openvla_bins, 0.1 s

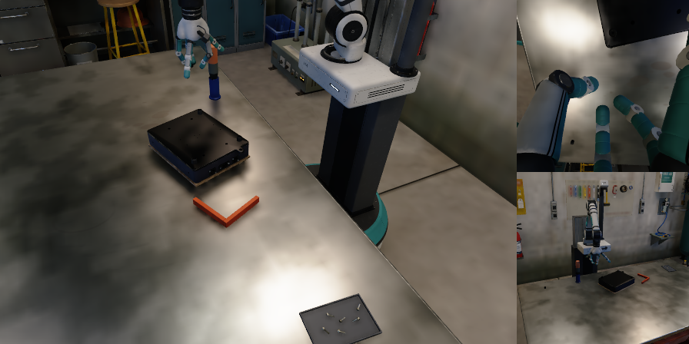R -207 -361 1260, -3 76 65, -92 -28 29, 28, tips 0 -22 147, 112 -36 129, 13 18 147, -13 17 147, -112 -36 130. Base. Camera 773, 2 -76 -65

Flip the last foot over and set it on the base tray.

126 115 139 128 133 132 45 128 128 128 128 128 128 128 128 128 128 128 128 128 128 128 128 128 128
